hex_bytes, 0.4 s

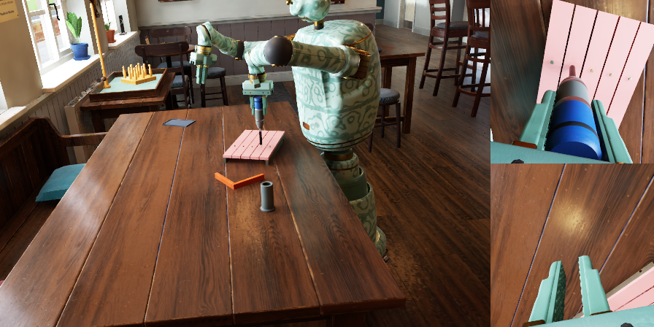R -223 414 1939, -20 98 -7, 76 20 62, 16. L 25 494 1680, 0 100 1, -96 0 29, 35. Base. Camera 683, -2 39 92, 100 6 0

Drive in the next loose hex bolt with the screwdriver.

800800800800800800DB17F9800867800800800C66800800800
